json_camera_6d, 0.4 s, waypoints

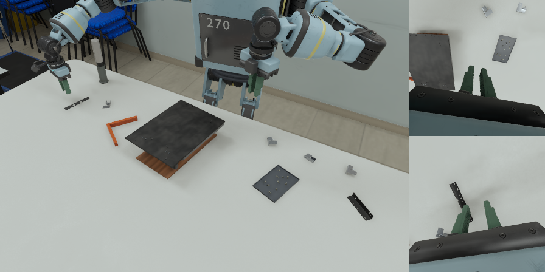R -628 -212 1354, 2 75 66, -70 -46 55, 30. L 156 -143 929, -3 74 67, 66 52 -54, 14. Base. Camera 826, 3 -74 -67
{"right": {"position": [-0.628, -0.212, 1.354], "rotation": [-0.718, 0.467, -0.516, -0.696, -0.461, 0.551], "gripper": 0.030}, "left": {"position": [0.156, -0.143, 0.929], "rotation": [0.750, -0.425, 0.507, 0.661, 0.518, -0.543], "gripper": 0.014}, "base": [0.000, 0.000, 0.000]}

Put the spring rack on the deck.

{"right": {"position": [-0.616, -0.180, 1.307], "rotation": [-0.646, 0.499, -0.577, -0.763, -0.423, 0.488], "gripper": 0.030}, "left": {"position": [0.156, -0.145, 0.928], "rotation": [0.750, -0.423, 0.509, 0.661, 0.517, -0.544], "gripper": 0.014}, "base": [0.000, 0.000, 0.000]}
